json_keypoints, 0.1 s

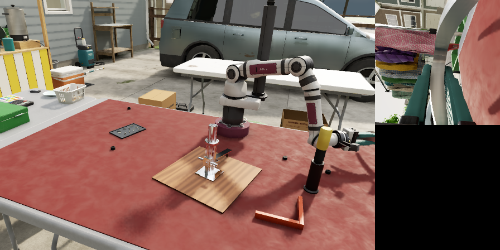R 81 576 113, -47 89 -2, 1 -1 -100, 19. Camera 1217 218 557, -86 -32 -40, -36 93 3
{"arm": {"points": [136.8, 470.3, 114.6, 80.8, 576.7, 132.3, 81.3, 576.3, 93.3]}}

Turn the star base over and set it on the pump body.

{"arm": {"points": [145.1, 466.7, 163.1, 90.4, 573.5, 173.5, 91.9, 574.3, 153.6]}}
